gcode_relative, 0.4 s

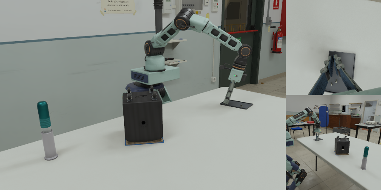R 537 98 786, -21 -17 -96, -53 85 -3, 6. Base. Camera 1323 -1018 1216, -79 55 -28, 58 81 -5

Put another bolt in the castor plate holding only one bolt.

G91 G1 X0.9 Y-0.6 Z3.9 A0.0 B0.0 C0.0 S0.0
